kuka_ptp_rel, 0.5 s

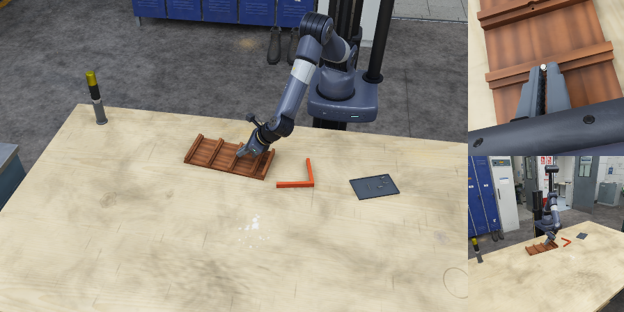R joints 21 54 80 -55 53 113, 503 -320 42, -11 -65 -75, -99 13 4, 6. Torso joints 430. Base. Camera 1846 -49 1256, -73 -16 -67, -20 98 -2

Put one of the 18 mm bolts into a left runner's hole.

PTP_REL {A1 0.28, A2 -0.28, A3 1.07, A4 -0.61, A5 -1.99, A6 1.78}
GRIP(0.3)
